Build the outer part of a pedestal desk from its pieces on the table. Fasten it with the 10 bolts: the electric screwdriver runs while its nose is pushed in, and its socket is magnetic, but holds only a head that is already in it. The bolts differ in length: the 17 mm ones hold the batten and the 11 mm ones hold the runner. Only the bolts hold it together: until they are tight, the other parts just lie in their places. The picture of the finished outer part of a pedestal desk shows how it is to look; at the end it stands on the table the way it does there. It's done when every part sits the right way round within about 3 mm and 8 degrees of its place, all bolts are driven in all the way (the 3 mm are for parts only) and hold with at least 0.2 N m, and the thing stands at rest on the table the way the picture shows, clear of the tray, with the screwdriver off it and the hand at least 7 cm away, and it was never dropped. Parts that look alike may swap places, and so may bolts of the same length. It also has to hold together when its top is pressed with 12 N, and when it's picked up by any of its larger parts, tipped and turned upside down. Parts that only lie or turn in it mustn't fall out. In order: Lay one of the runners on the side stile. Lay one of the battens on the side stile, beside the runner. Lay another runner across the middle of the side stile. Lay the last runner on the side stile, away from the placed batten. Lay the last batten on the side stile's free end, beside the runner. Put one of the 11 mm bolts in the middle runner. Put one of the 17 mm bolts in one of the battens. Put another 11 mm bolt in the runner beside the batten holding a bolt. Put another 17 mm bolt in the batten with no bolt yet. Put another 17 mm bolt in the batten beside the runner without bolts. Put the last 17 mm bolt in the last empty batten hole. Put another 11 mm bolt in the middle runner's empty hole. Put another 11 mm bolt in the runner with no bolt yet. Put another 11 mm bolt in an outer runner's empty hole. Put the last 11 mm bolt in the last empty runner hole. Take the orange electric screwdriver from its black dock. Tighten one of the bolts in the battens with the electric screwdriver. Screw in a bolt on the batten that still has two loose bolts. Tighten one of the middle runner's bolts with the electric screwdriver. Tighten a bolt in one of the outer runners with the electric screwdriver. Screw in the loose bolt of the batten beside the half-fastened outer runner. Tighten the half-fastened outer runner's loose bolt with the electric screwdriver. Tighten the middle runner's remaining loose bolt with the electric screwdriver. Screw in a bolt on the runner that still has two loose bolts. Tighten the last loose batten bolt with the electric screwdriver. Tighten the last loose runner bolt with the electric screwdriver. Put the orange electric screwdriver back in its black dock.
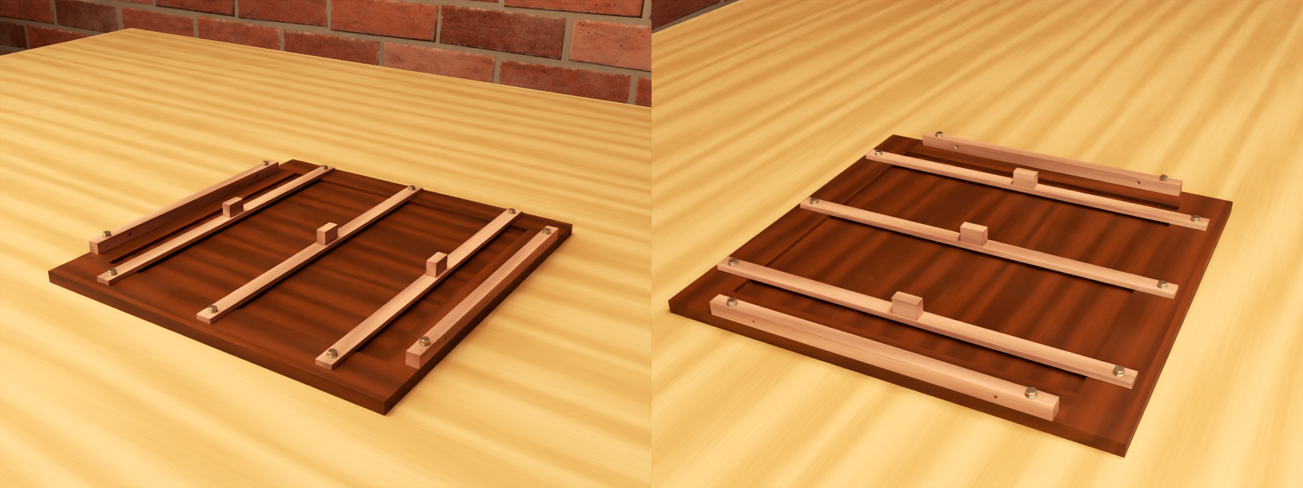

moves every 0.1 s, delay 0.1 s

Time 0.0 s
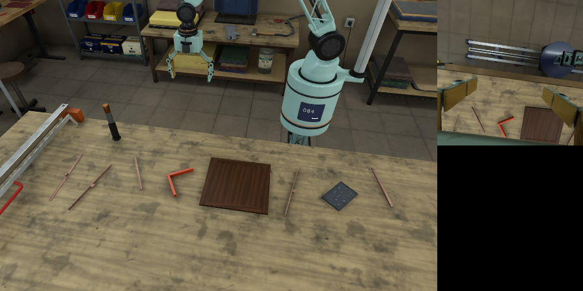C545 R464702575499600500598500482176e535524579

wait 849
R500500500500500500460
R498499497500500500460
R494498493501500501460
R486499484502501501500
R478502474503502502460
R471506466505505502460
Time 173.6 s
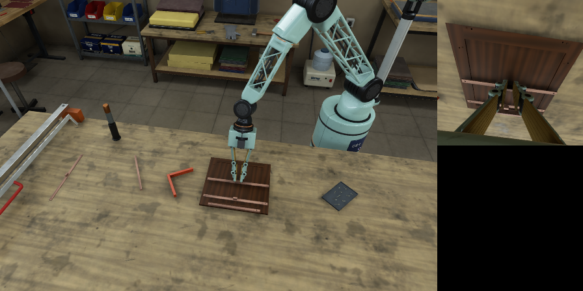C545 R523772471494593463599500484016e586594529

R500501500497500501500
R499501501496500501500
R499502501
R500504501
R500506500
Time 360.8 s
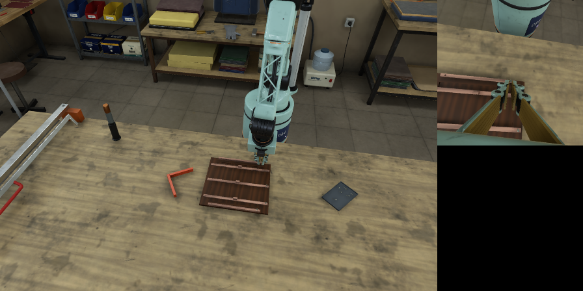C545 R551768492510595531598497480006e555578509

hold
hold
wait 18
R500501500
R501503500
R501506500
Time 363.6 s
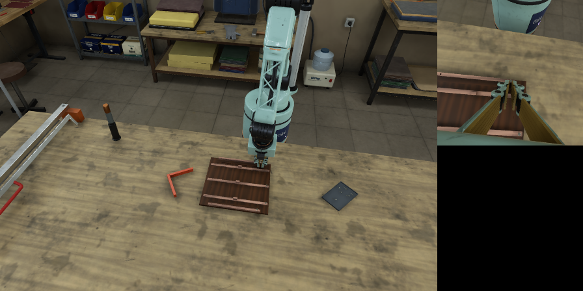C545 R551773493509595531598497480007e554582504

hold
R500504500
R500502500
hold
hold
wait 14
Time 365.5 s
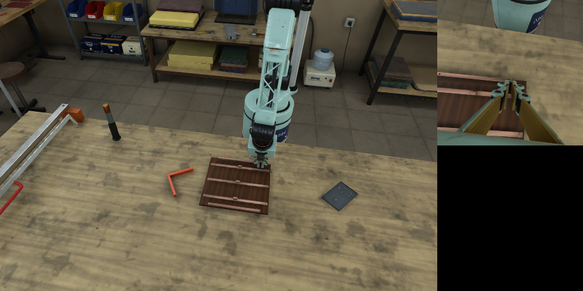C545 R551773492509594532598497480006e554582504

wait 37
R500501500
R500500500499500500508
hold
hold
hold
hold
hold
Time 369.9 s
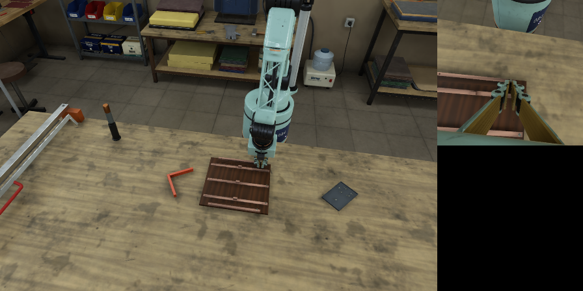C545 R551773492509595531598497480010e554581504

R500500500
hold
R500499500
R500494501
R502486500
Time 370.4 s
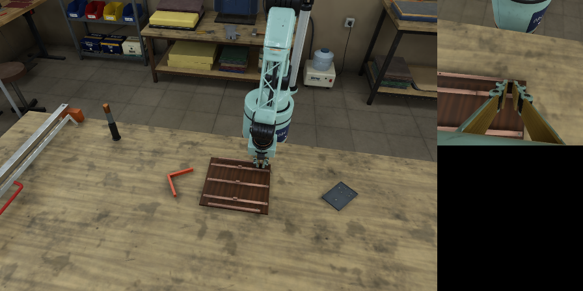C545 R551772492509595531598497480015e554581505

R506477497499503503500
R512473493497507507500
R517477490496510510500
R520484487495511511500
R522490485495512512500
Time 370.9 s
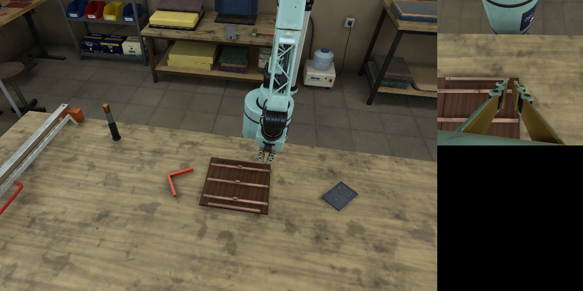C545 R558760488499597524594509467014e566571518

R523492487494513512500
R523494486494513512500
R524494487494513512500
R526495485494513512500
R526495485494513512500
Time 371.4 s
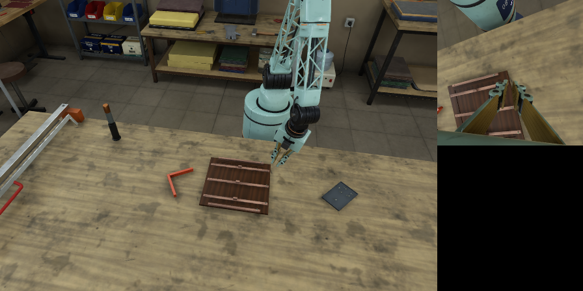C545 R571756481481597516579525444014e584569520

R525496484494513512500
R524498485494512512500
R525498485494512512500
R525498485494513512500
R526499484494513512500
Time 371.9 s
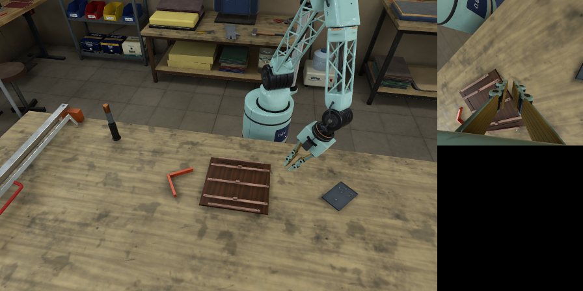C545 R585754473462592513556534424014e601573516

R526499485494512512500
R527501485494512513500
R527501484494512513500
R527502483495512512500
R526501484495513512500
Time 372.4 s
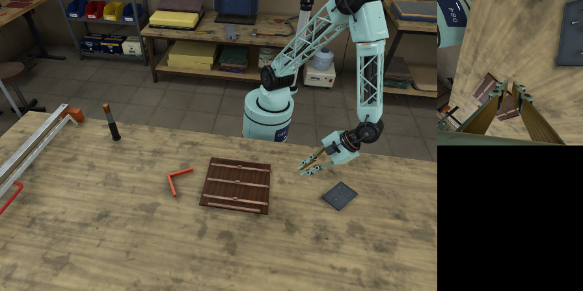C545 R599754464445582515528535411014e620584507

R526503485494513513500
R526504485494512513500
R525505485494512513500
R524506485494512513500
R525506484495512513500
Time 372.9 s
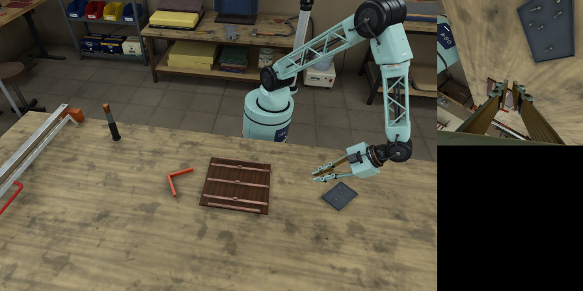C545 R613756456431569522497528404014e638600496

R526507484495512513500
R525508484494513513500
R523509484494513513500
R522510485495512513500
R521514487495512513500
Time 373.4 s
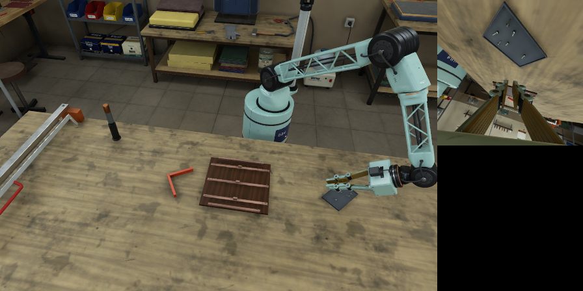C545 R627759447423555533469514406015e651622483

R521519487495512513500
R519523488496511512500
R513525492497507509500
R506523497498504505500
R502517499
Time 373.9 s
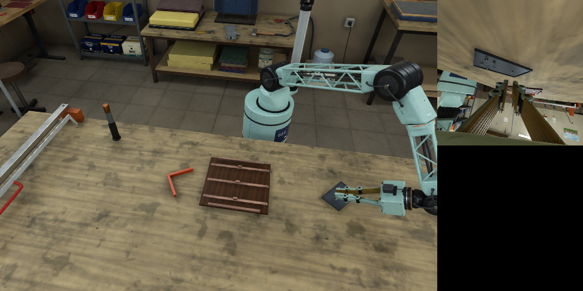C545 R636770442421543543453500412014e659646473

R500510499
hold
hold
hold
hold
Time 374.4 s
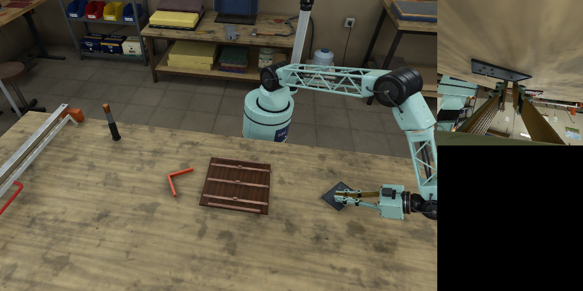C545 R636773442421544543453500412014e660648472

hold
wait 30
R499501500
R499502500
R499504500
R499505500
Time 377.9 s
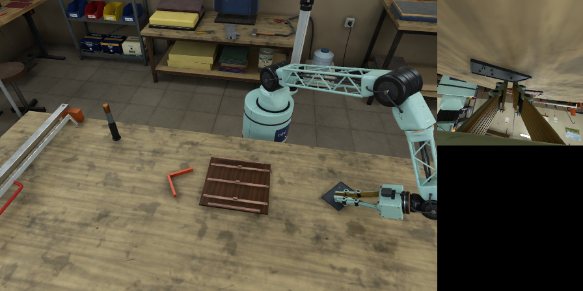C545 R636773442421544543453500412014e660649472

R500504499
R500503500
R500502500
R500502500500500500493
hold
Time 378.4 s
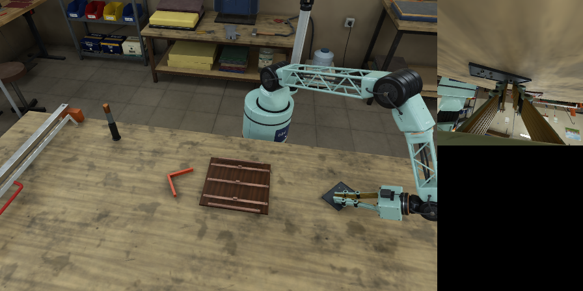C545 R635775442421544543453500412014e660650471

R500500500
hold
hold
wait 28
R500498500
R500492500
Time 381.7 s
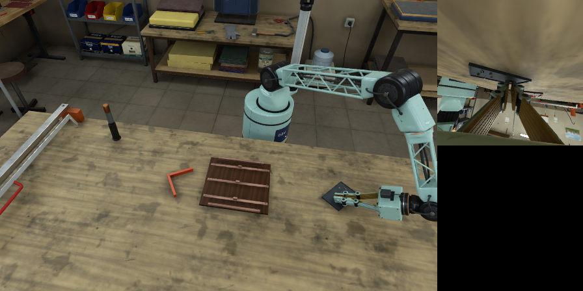C545 R635775442421544543453500412006e660650471

R498484502501499499500
R492475504502497497500
R485470507503495495500
R476471511504491492500
R469476515506489490500
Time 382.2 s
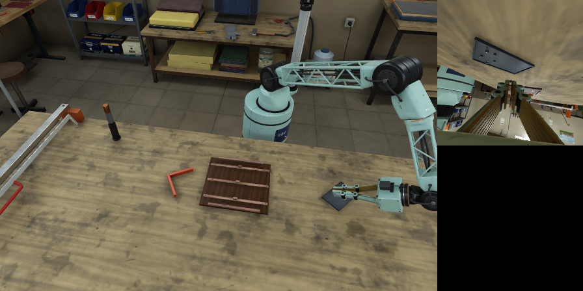C545 R629763445421548538461507408006e655633478

R466482516507488489500
R466487515507487488500
R467490515507487488500
R466491516507487487500
R463493516507488487500
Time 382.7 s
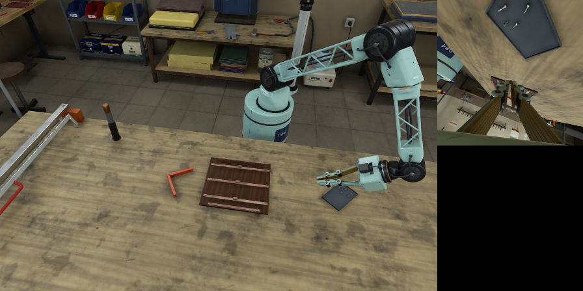C545 R610756453424560526487525404006e641608490

R462492518506488488500
R462494518507487488500
R463494518507487488500
R462495517507488487500
R462496517507488488500
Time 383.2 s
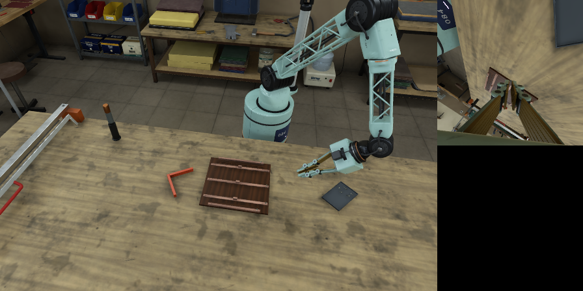C545 R590753463434573517517536408006e621588502

R462498517507487488500
R463499516507487488500
R462498516507488488500
R461498516507488488500
R460498516506487488500
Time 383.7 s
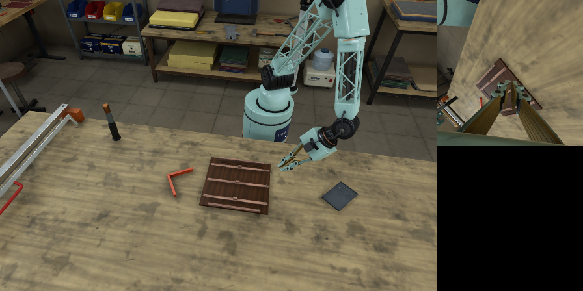C545 R569752472449585513547540421006e600575513

R460499515506487489500
R462499515507488489500
R462500515507488489500
R462499516506487489500
R462500517506487490500
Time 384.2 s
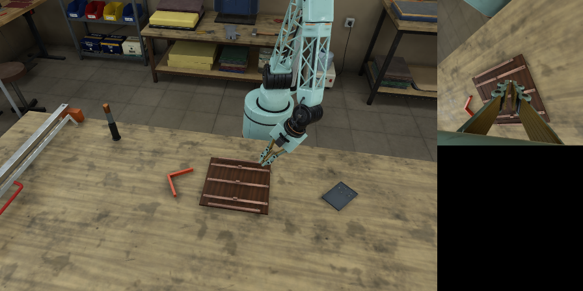C545 R548752480466593512572534440006e577568523

R463501517507487490500
R463502517507487490500
R464502516507487490500
R465503515507487490500
R465504515507487490500
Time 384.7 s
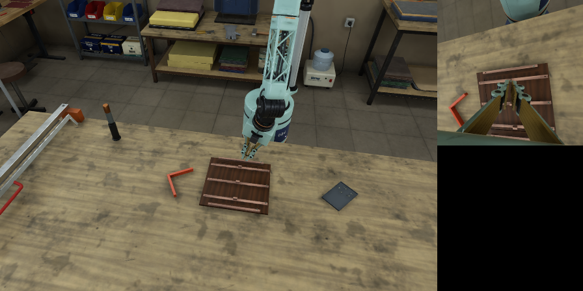C545 R528753489483597517591522464006e558567527

R466506515507487490500
R466507515508487490500
R466509515508487490500
R465512516507487491500
R467516515506488492500
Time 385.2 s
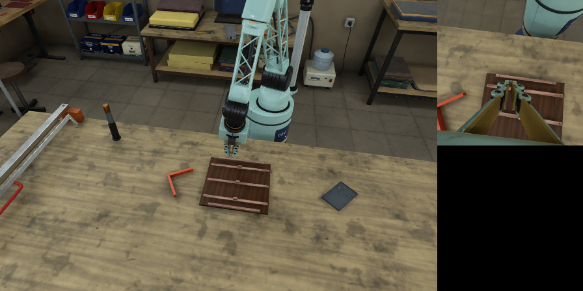C545 R510758497499596527599504489006e538573524

R475521512505491494500
R484522508504494497500
R493517504
R499511501
R501505500
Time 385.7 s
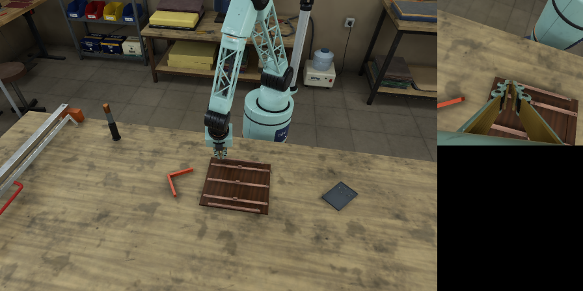C545 R502767501504595532600497498006e527581517

hold
hold
hold
hold
hold
hold
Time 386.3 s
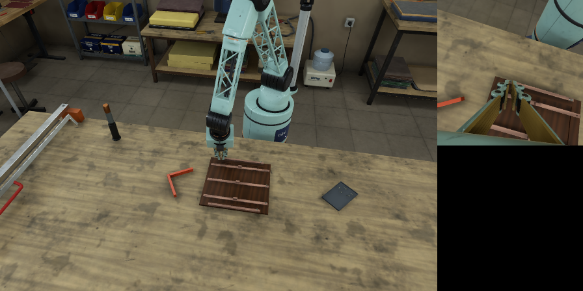C545 R502767501502595532600498498006e527581517

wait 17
R501501500
R501502500
R501503500
R501504500
R500506500
R500508500
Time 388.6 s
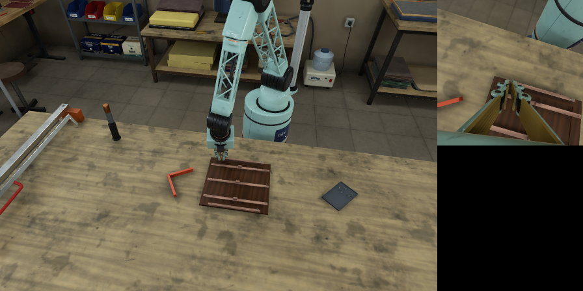C545 R502769501502595532600498498006e527582515

R500509500
R500509500
R500509500
R500508500
R500507500
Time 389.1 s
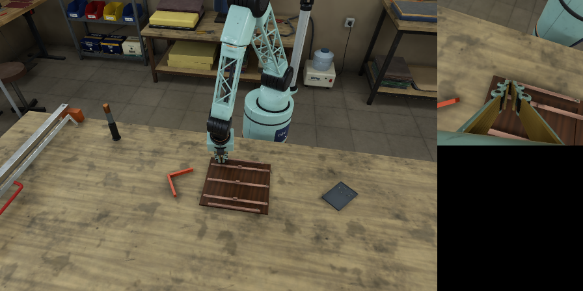C545 R502773501502594533600498498006e525585512

R500505500
R500503501
R500502501
hold
hold
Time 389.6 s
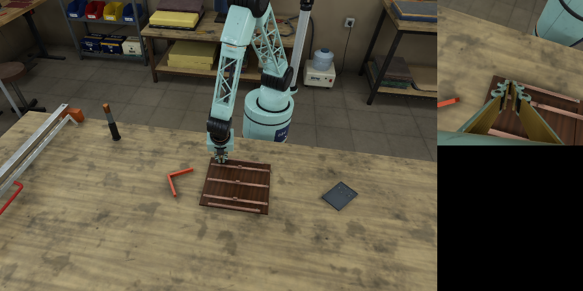C545 R502773501502595532600498498006e525584513

hold
hold
hold
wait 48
R500501501
R500500501500500500508
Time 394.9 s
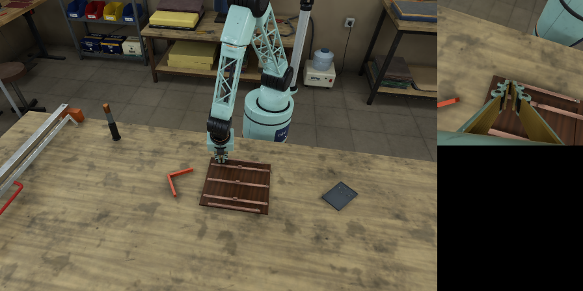C545 R502773501502595532600498498006e525584513

hold
R500500500
R500500500
R500499500
R500496500
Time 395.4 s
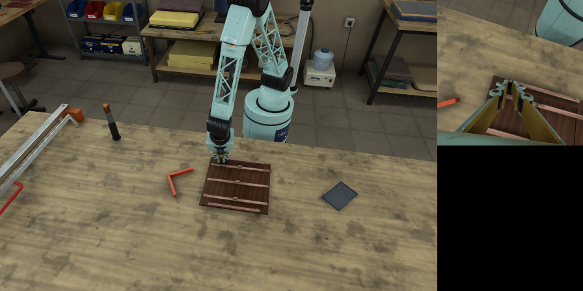C545 R502773501502595532600498498014e525584513

R500491500
R501483499
R502478496
R504479492
R505485490
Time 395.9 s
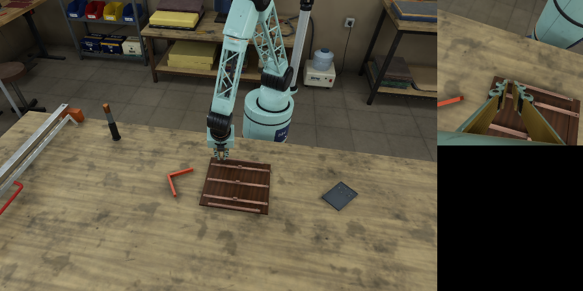C545 R503765500502595532600498498014e530579518

R505493490
R503498492
hold
R500501500
hold
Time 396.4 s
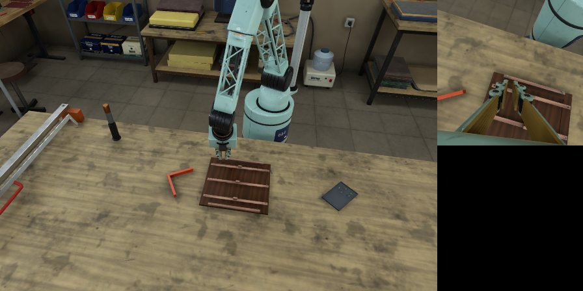C545 R505762496502595533600498498014e532579518

hold
hold
B502501500
B506504501
B512510502
B518516503
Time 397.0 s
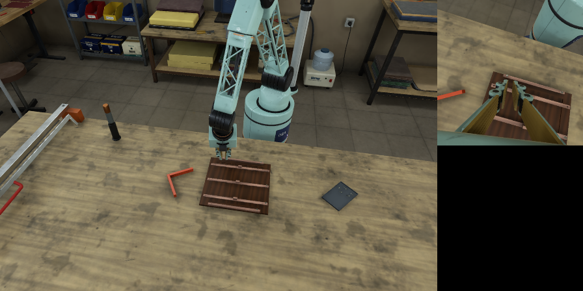C545 R507762496503595532600498498014e535579517

B524521504
B530525505
B536529505
B541533506
B545537507
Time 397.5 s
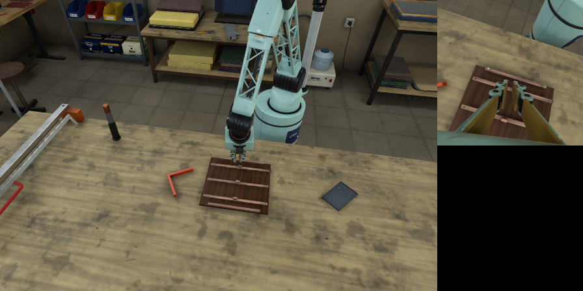C545 R525762491502595532600498500014e552579513

B548539507
B551541507
B554543508
B556543509
B557543509
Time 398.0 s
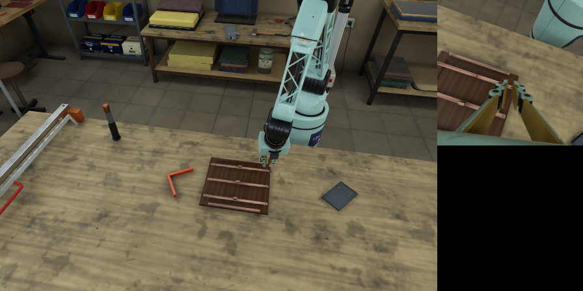C545 R566762483501595532600498503014e596579504

B556543508
B556543508
B555541508
B553538508
R500500500 B550535507
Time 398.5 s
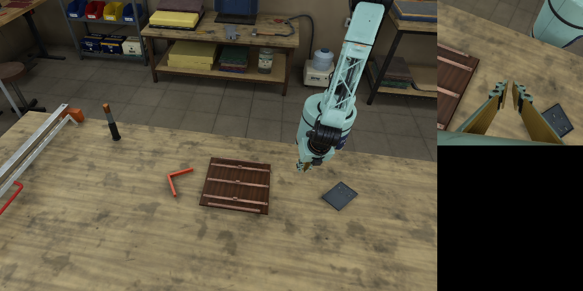C545 R602762474500595533600498506014e628579498

B546533506
B541530506
B536525506
B531521505
B525517503
